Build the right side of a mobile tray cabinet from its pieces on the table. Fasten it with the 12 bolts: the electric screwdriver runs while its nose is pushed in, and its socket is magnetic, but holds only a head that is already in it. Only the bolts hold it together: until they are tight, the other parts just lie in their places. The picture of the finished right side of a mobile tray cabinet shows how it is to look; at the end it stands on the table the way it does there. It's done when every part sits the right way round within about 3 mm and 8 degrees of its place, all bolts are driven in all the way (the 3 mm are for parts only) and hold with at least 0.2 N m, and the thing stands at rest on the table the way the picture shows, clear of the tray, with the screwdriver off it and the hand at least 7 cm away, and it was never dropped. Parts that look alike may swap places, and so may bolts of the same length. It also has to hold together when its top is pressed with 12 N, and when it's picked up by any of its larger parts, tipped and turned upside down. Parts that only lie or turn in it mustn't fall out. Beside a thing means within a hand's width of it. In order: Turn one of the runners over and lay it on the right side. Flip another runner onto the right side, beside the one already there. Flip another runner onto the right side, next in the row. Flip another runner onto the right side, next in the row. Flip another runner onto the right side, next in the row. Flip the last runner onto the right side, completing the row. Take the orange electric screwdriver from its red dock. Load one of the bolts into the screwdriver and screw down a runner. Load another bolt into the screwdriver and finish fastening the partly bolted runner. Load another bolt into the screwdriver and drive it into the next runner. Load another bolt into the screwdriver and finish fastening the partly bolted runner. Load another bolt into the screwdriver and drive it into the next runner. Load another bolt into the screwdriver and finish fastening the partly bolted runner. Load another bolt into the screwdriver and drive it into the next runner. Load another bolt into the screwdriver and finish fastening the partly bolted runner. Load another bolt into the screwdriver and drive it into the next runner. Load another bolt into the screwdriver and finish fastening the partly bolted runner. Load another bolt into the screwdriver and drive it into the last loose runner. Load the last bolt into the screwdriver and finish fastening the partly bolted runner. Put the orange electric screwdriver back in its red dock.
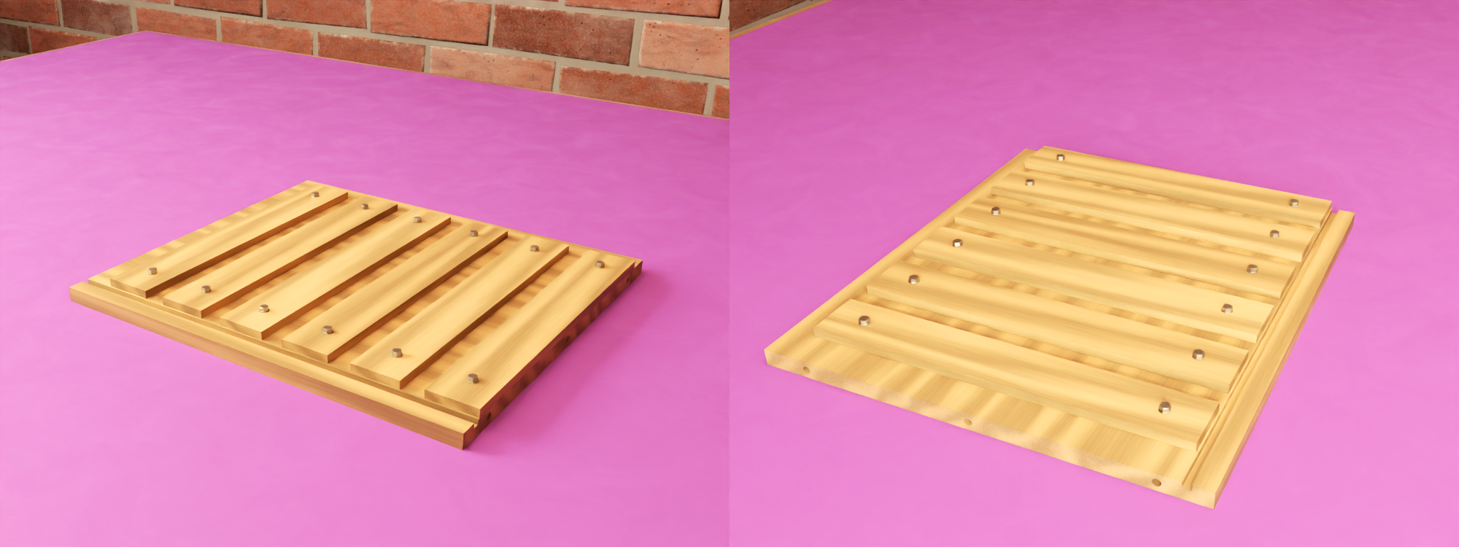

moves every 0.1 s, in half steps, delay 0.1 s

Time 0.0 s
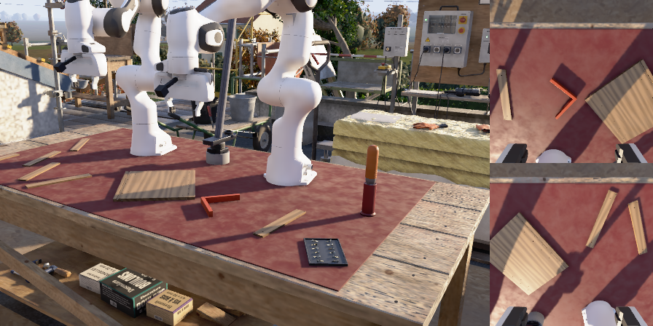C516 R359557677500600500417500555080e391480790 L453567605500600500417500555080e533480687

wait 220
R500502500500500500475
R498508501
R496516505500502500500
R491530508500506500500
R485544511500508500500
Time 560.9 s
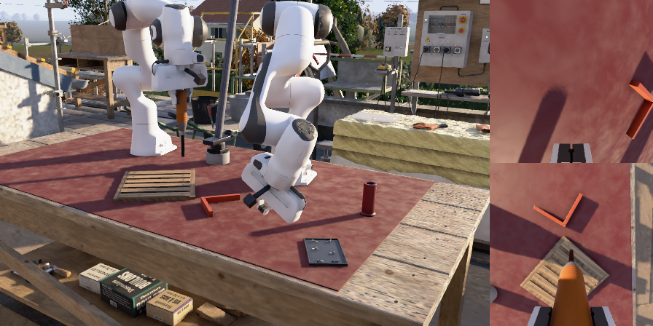C516 R448563633503600497431500427034e395495743 L508628571465587535431451553002e536499638

L428482572547458501500
L429482574547462499500
L428482572549464498500
L428482572551464497500
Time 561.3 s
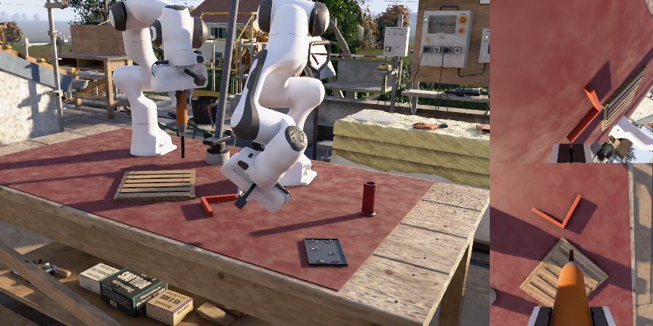C516 R448563632504600496431500428034e395495743 L493625587451572548421439511002e533497640

L431484569551468497500
L434484567550472495500
L433484568553474493500
L432484570555474492500
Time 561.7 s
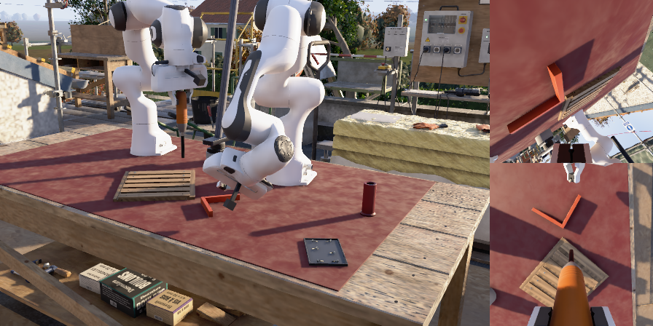C516 R448563632504600496431500428034e395495743 L478621601440555558421446470002e531497641

L430482571557478491500e492508491
L430482571557480491500
L433484569554484490500
L438488565548486491500
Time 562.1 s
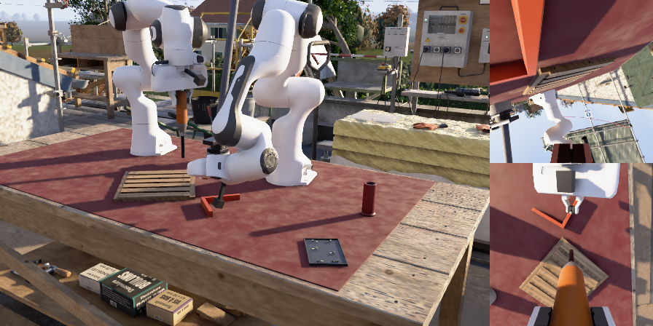C516 R448563632504600496431500428034e395495743 L463617616432534566426471439002e528498640

L448490554537490493500
L456492545529494495500
L467496535521496497500
L475500525512496498500
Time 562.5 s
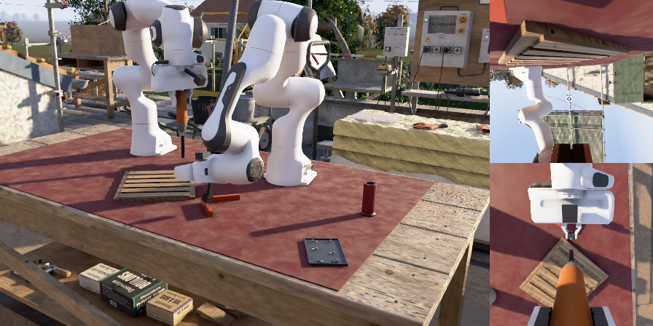C516 R448563632504600496431500428034e395495743 L452615628429518568430495428002e525500638

L482500517506498499500
L489500509
hold
L498500501
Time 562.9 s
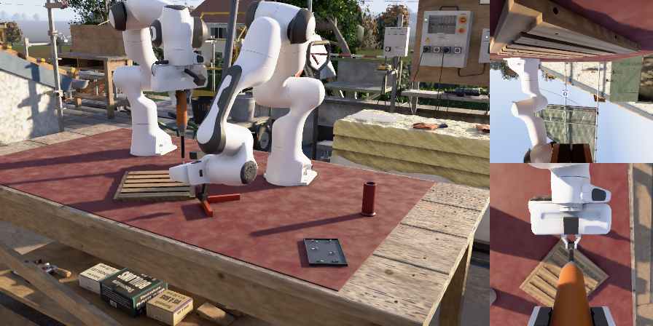C516 R448563632504600496431500428034e395495743 L448615632428515568431500427002e524501638

hold
hold
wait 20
R500500500
R500504500
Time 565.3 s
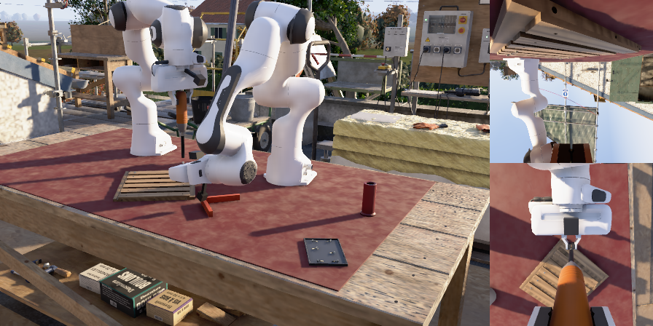C516 R448563632504600496431500428034e395495743 L448615632428515568431500427002e523501638

R500510500
R498514501
R498514501
R498512501
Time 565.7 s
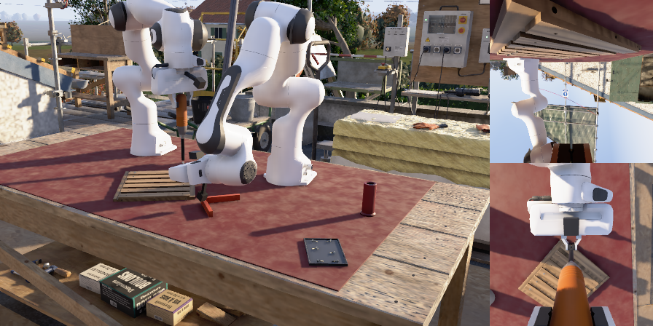C516 R448566632504600496431500428034e395496742 L448615632428515568431500427002e523501638

R500510500
R500508500 L500498500
R500512500
R500514500
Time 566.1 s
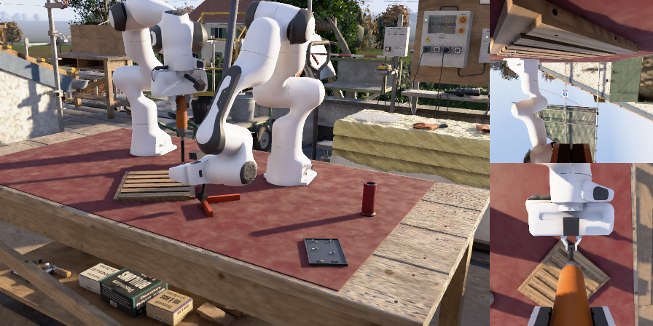C516 R448567632504600496431500428034e395496742 L448615632428515568431500427002e523501637

R500514500
R498514501
hold
R498510501503498501500
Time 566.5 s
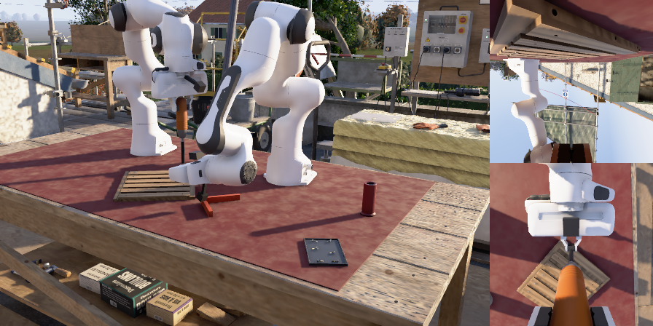C516 R448569632504600496431499428034e395496742 L448615632428515568431500427001e523501637

R498502501501486502500
R498500501500474500500
R500500500500478500500
hold
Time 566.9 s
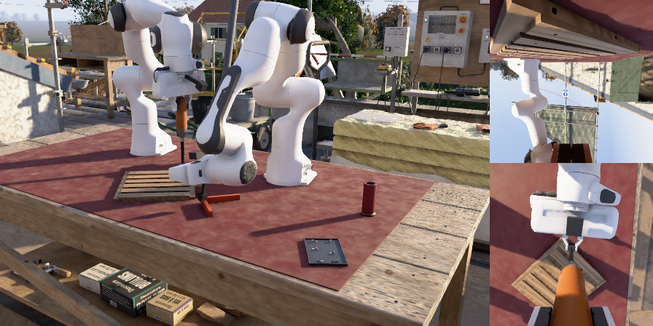C516 R447568632504600497440500420034e395496742 L448615632428515568431500427001e523501637

hold
hold
hold
hold
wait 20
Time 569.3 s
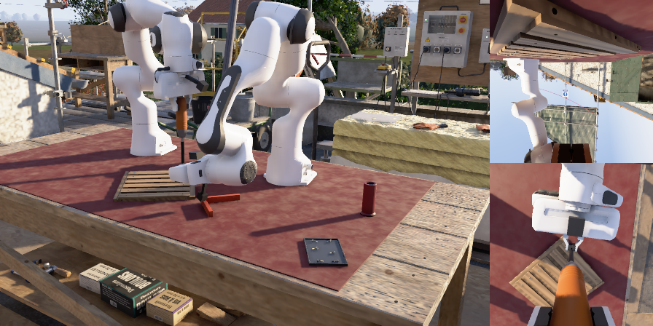C516 R448568632504600497442500419034e395496741 L448615632428515568431500427001e523501638

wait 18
L500498500500500500514
L500498500500500500508
hold
hold
hold
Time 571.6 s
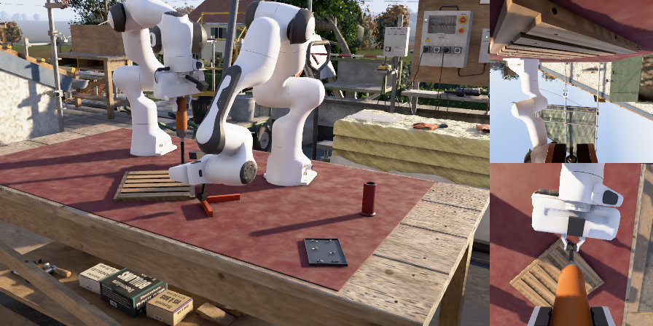C516 R448568632504600497442500419034e395496741 L448615632428515568431500427014e523501638

hold
hold
R500490500 L503500498
R500478500 L506498494
R500476500 L514498488
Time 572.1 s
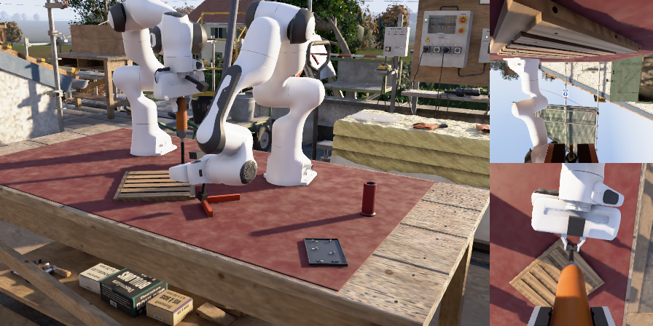C516 R448568632504600497442500419034e395496741 L448615632428515568431500427010e523501638

R498482501 L520498482498500501500
R492494507 L528500473492502502500
R482498513 L536502466486504503500
R469502522500502500500 L545502458477506504500
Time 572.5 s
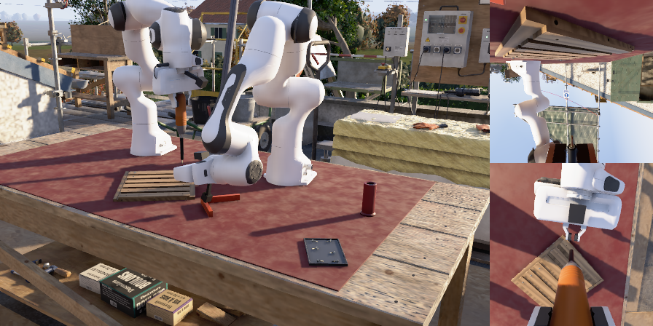C516 R447565633504600497442500419034e395495743 L453615628428517568431496428008e525500638

R459506532500504500500 L550504454471506505500
R446514542500506500500 L553506447461510508500
R434520551 L560512443453514510500
R424526556503506501500 L566514438447518512500
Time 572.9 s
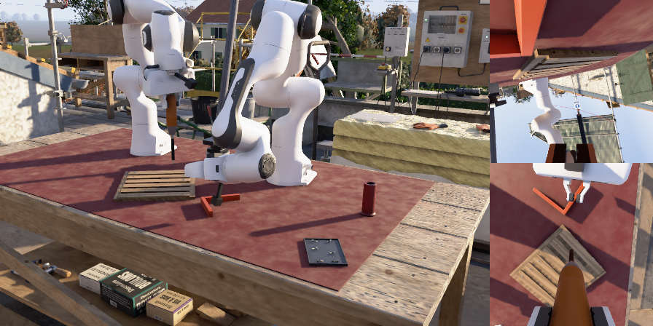C516 R437568641504600496439500421034e392490750 L464616617431530566427475436008e528498639

R421528560503506501500 L566516438446520510500
R434526553501506502500 L554512445452518509500
R448518543500504500500 L541508459463516504500
R458514535500504500500 L534510467471514502500
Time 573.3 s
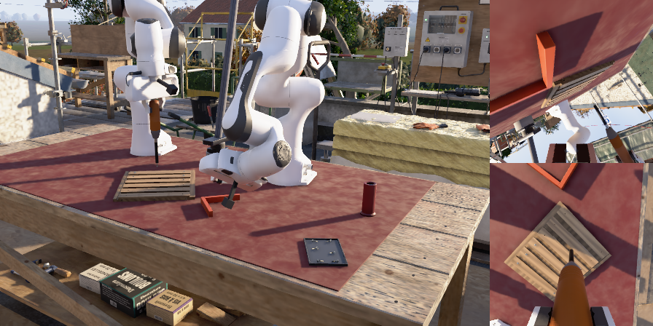C516 R422574652504600496436500423034e391485763 L477618605437548561423450460008e531497641

R455516534501504502500 L532508468472514504500
R444520543501504502500 L545512458463520504500
R432526554500506500500 L559514446455528505500
R431530553500506500500 L564514439452532504500
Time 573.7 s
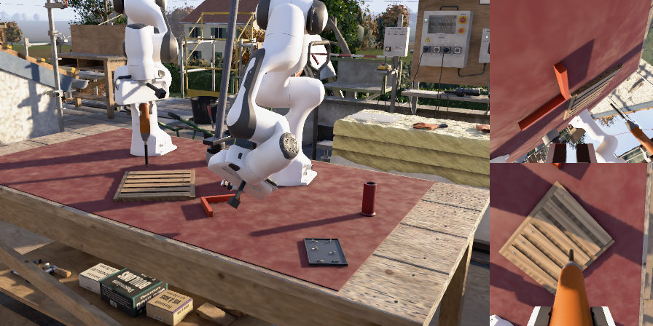C516 R411578661504600496434500425034e391482771 L485621597443561556421440485008e533496642

R439532546503504501500 L562514440454532503500
R453532535503504501500 L562516440455536502500
R465530527 L568518437454538500500
R478526517 L568516434453542499500
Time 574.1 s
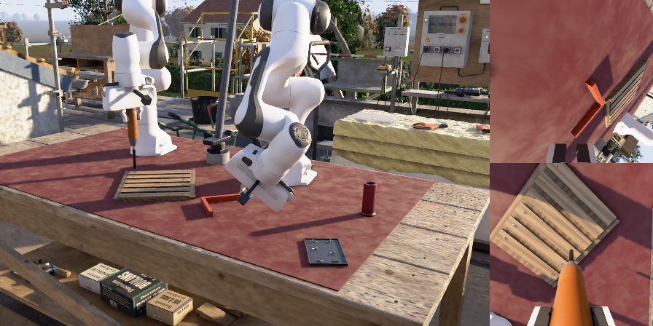C516 R399585670504600497432500427034e392481778 L499624583454577545425440526008e535496641

R489520509 L568516434455544498500
R497514504 L567516435459544496500
R500508500 L568516434461546492500
L566514433463548491500
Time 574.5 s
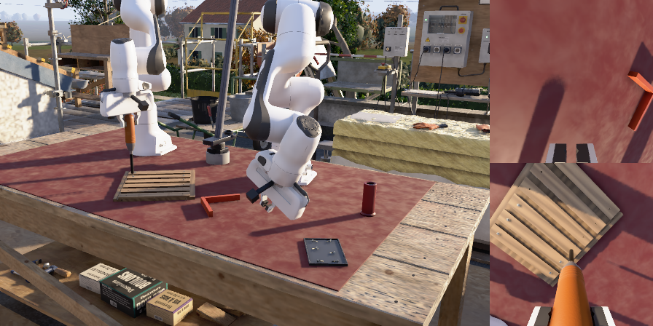C516 R397590672504600497431500427034e391481777 L514627570469590531440456566008e537498639

R500500500 L567516435465550490500
L568516437466550489500
L568514437469550485500
L561518441472546483500
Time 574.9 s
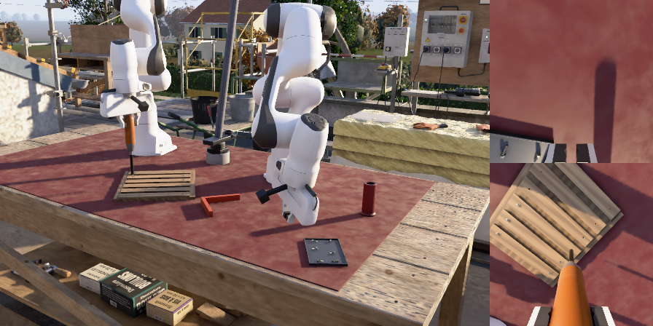C516 R397590672504600497431500427034e391481777 L529630555484597516468480593008e539501636

L555522446476542486500
L543524458481534487500
L532524468485524490500
L519522480490516494500
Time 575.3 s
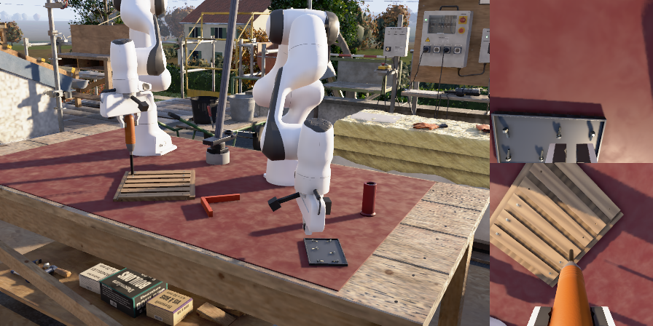C516 R397590672504600497431500427034e391481777 L539634545497600503496497600008e541505631

L515522489495510496500
L506516494
L501514497499502498500
hold
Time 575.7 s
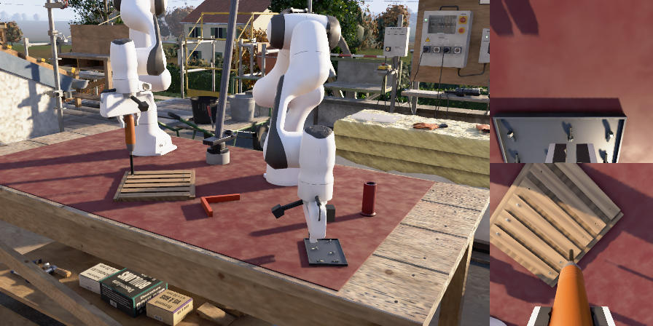C516 R397590672504600497431500427034e391481777 L542638543500600500502500600008e541508629

hold
hold
hold
hold
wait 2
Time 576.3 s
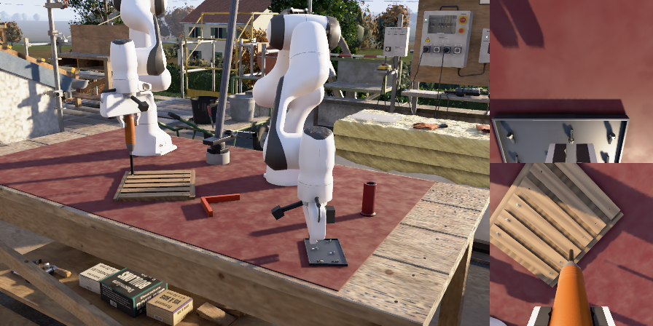C516 R397590672504600497431500427034e391481777 L542638543500600500503500600008e541509628

hold
hold
hold
hold
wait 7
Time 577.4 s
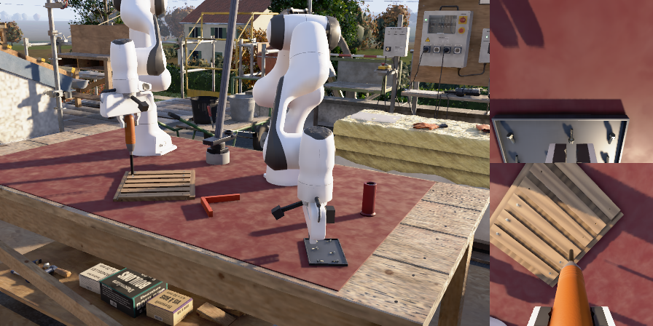C516 R397590672504600497431500427034e391481777 L542638543500600500503500600008e541509628

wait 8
L500502500
R500500500 L500506500
R498502501 L500510500
R497506502 L498514501
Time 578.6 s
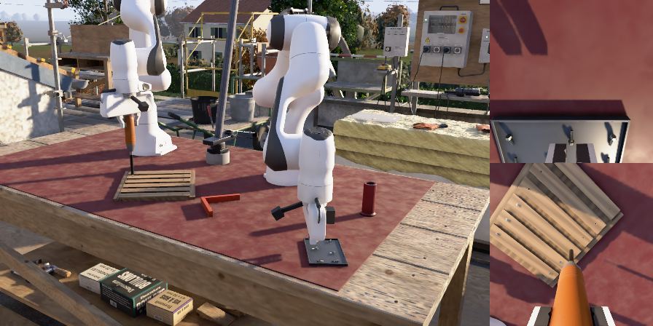C516 R397590672504600497431500427034e391481777 L542639543500600500503500600008e541509628

R495506503 L500516500
R496508505 L500518500
R497506502 L502514499
R498508501 L500512500
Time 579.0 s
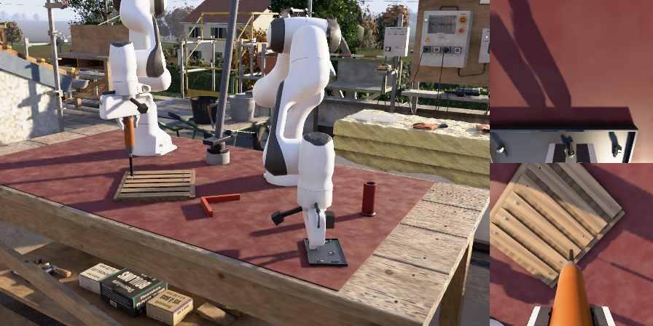C516 R396592673504600497432500427034e391481776 L542643543500600500503500600008e541511626

R498506501 L500510500
R500506500
R500504500 L500502500
hold
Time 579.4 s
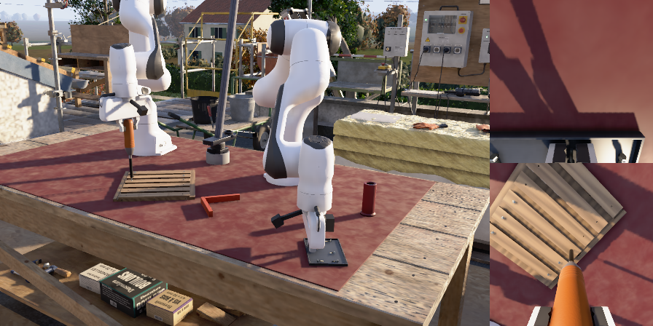C516 R396594673504600497431500427034e390481775 L542644543500600500503500600008e541512625

R500504500
hold
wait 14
R501500502
R499498503
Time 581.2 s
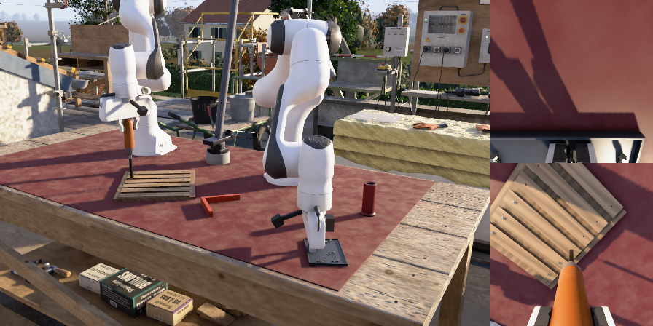C516 R396594673504600497431500427034e390481775 L542644543500600500503500600008e541512625

hold
R497500499
R496498497
R498498497
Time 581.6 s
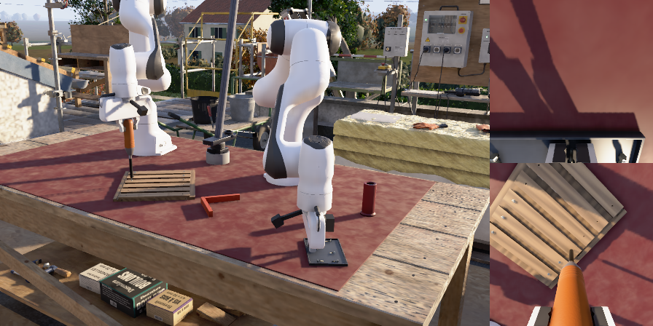C516 R396594673504600497432500427034e390481775 L542644543500600500503500600008e541512625

R502498495
hold
R503498498
R505500502
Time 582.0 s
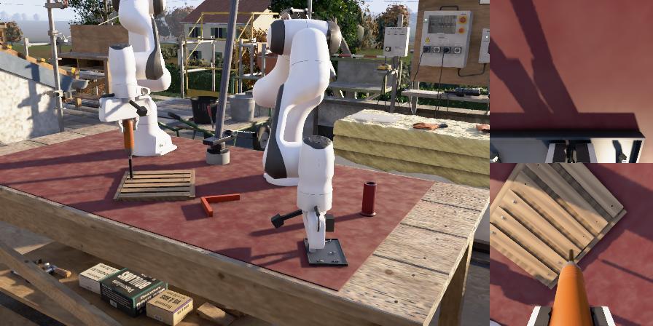C516 R396594672504600498431501427034e390482774 L542644543500600500503500600008e541512625

R505500504
R500500504
R497500502
hold
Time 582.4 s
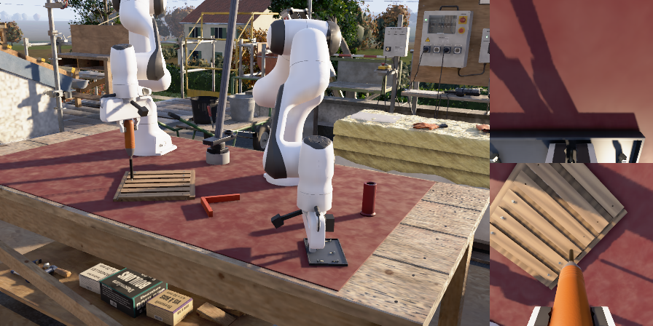C516 R396595673503600497432500427034e390481775 L542644543500600500503500600008e541512625

R499500498
hold
hold
hold
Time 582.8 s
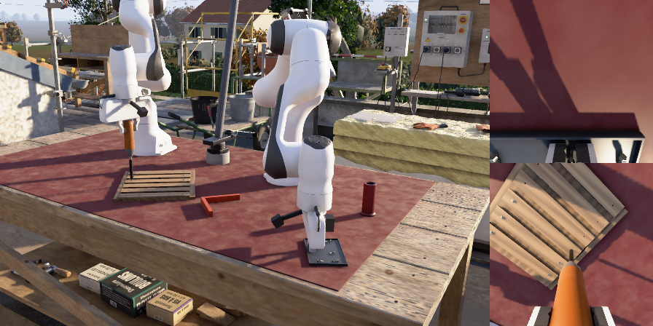C516 R396595673504600497431500427034e390482774 L542644543500600500503500600008e541512625

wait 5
R499498498
hold
hold
R500496500497502499500
hold
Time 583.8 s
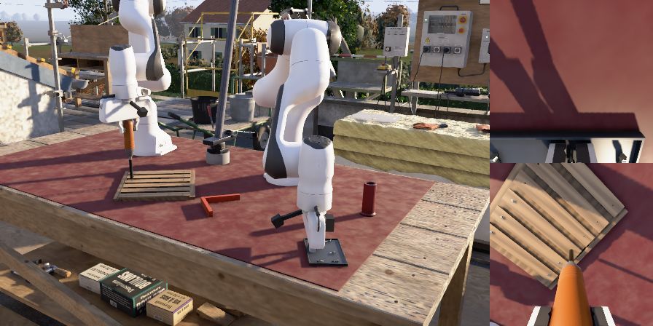C516 R396595673504600497432501427034e390482774 L542644543500600500503500600008e541512625

hold
hold
hold
R502502499
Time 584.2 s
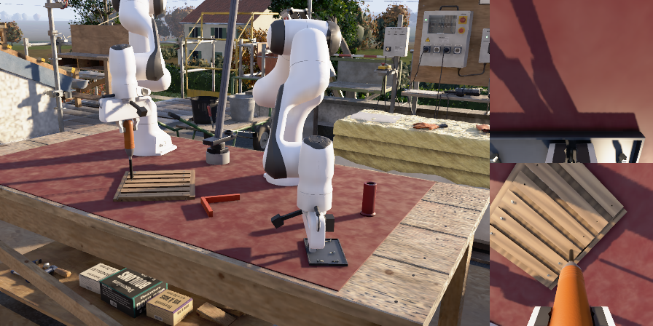C516 R396595673504600497431500428034e390482775 L542644543500600500503500600008e541512625

R502506499
R500510500
R500510500
R500510500
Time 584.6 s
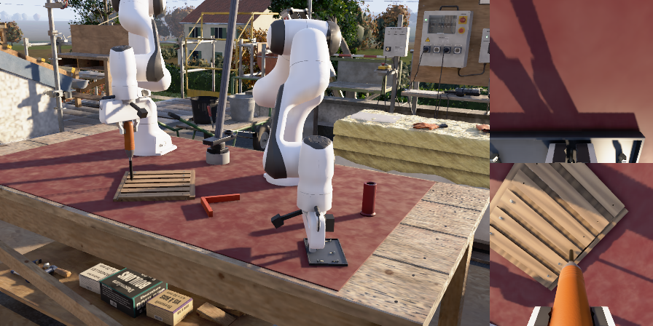C516 R396596673504600497431500428034e390482774 L542644543500600500503500600008e541512625

R500508500
hold
R500508500
hold
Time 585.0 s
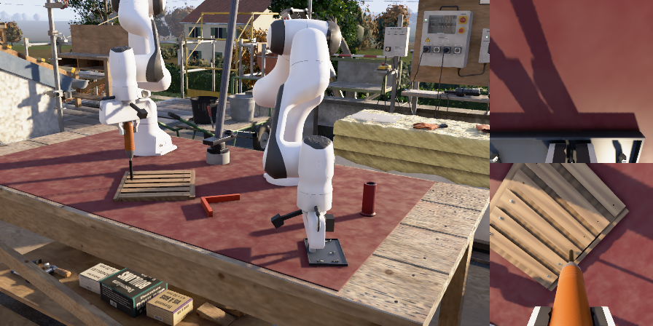C516 R396596673504600497431501428034e390482773 L542644543500600500503500600008e541512625

R500508500
R500508500
hold
R500508500
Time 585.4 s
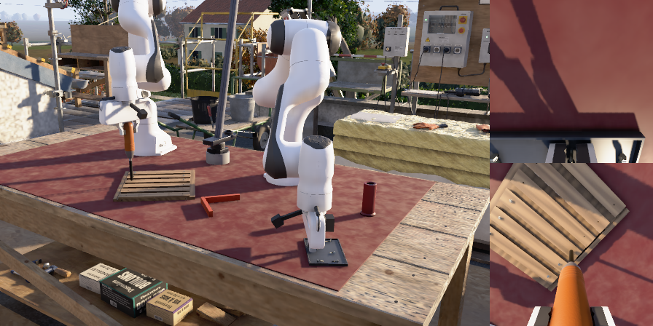C516 R396597673504600498431501428034e390482773 L542644543500600500503500600008e541512625

hold
R500508500
hold
R500510500
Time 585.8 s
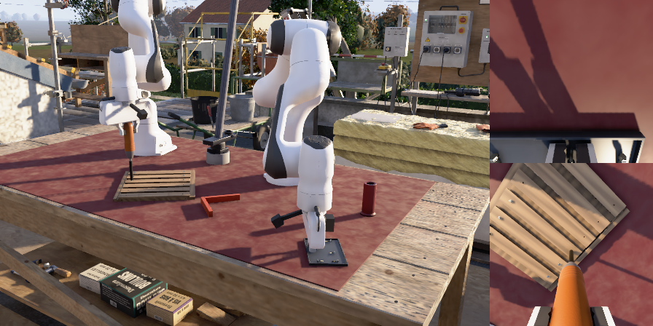C516 R396597672504600498431501428034e390482773 L542644543500600500503500600008e541512625

hold
hold
hold
hold
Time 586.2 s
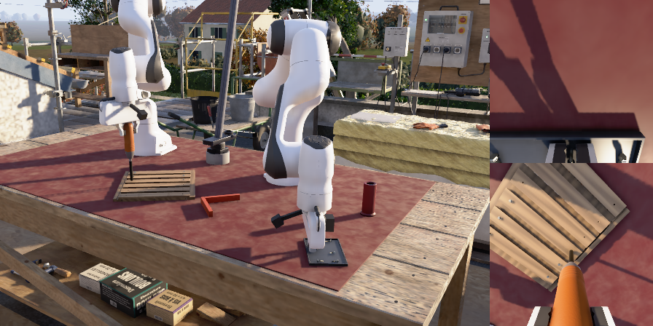C516 R396597672504600498431501428034e390482772 L542644543500600500503500600008e541512625

hold
hold
R500508500
R500510500
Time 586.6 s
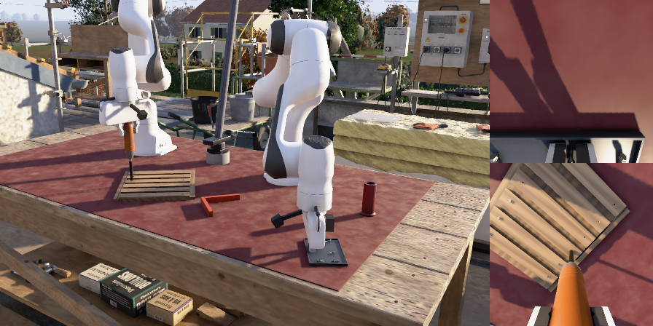C516 R396597672504600498431501428034e390482772 L542644543500600500503500600008e541512625

hold
hold
hold
hold
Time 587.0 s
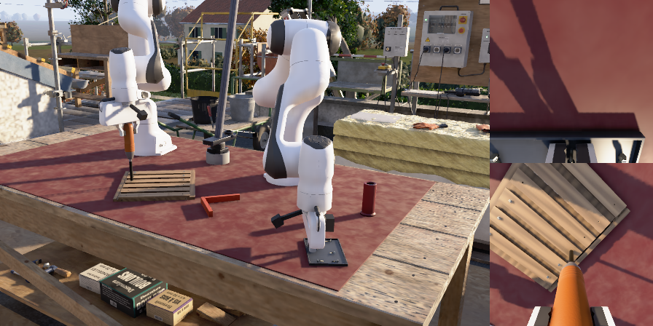C516 R396598672504600498431501428034e389482772 L542644543500600500503500600008e541512625

hold
hold
hold
R500510500
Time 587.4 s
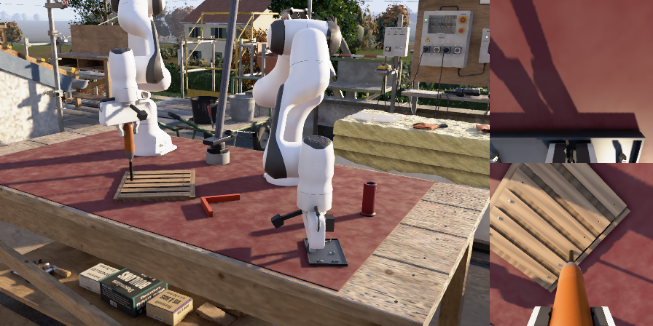C516 R396598672504600498431501428034e389482772 L542644543500600500503500600008e541512625

hold
hold
hold
hold
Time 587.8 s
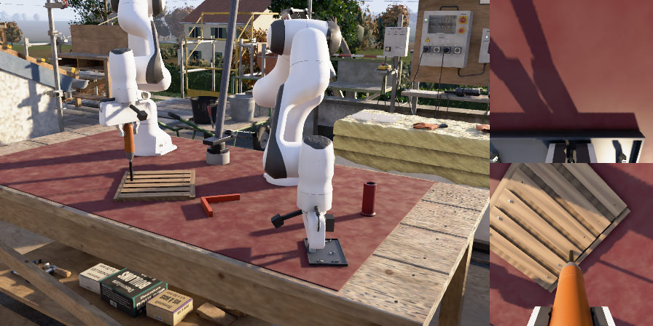C516 R396598672504600498431501428034e389482772 L542644543500600500503500600008e541512625

hold
hold
hold
R501508502
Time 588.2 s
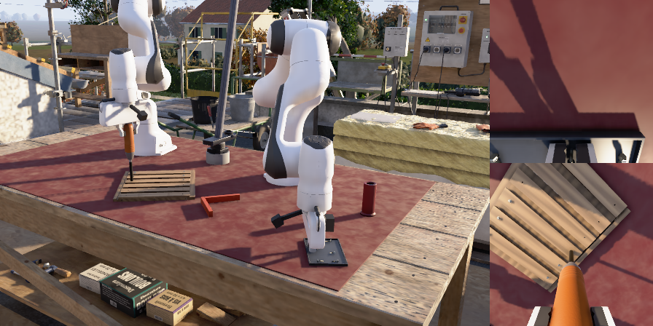C516 R396598672504600498431501428034e389482772 L542644543500600500503500600008e541512625

hold
R500508500
hold
hold
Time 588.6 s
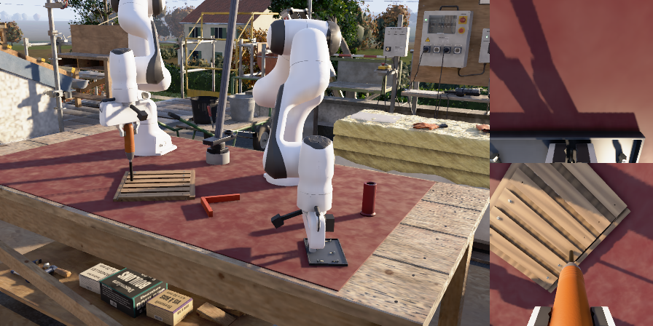C516 R396598672504600498431501428034e389482772 L542644543500600500503500600008e541512625

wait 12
L500502500500500500491
R500504500496496500500
R500496500496490500500
R500476500497486499500
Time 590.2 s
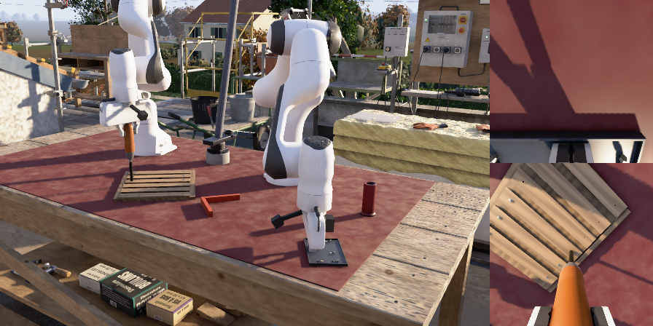C516 R396598673504600497433501426034e389482772 L542645543500600500503500600002e541512625

R500456500498486501500
R500456500498490501500
R500476500
hold
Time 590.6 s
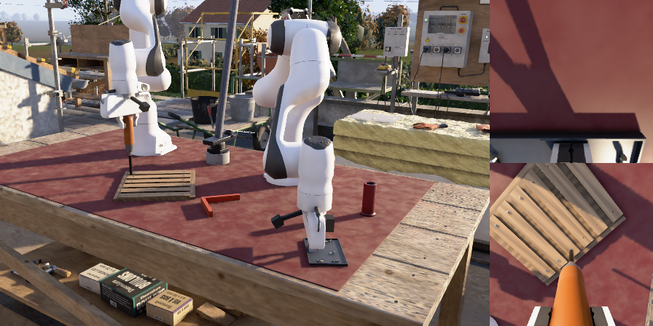C516 R396591672504600497439500421034e391481777 L542645543500600500503500600002e541512625

hold
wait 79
R503496498 L500496500
R508492493 L500492500
R517488486 L500486500
